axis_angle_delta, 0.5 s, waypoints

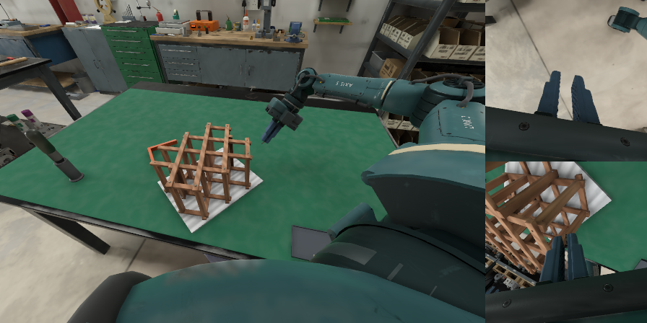R 463 -371 182, 8 59 -80, -49 -68 -55, 6. L 401 290 272, 1 0 -100, -98 -17 -1, 16. Base. Head -33 45. Camera 98 -44 553, 60 -38 -71, -54 -84 0

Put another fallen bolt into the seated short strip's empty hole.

right position: 0.5 0.5 3.2; rotation: 0.05 0.47 -0.88 33.8; gripper: 0.0
left position: 0.0 0.0 0.0
base: 0.0 0.0 0.0
head: 0.1 0.0
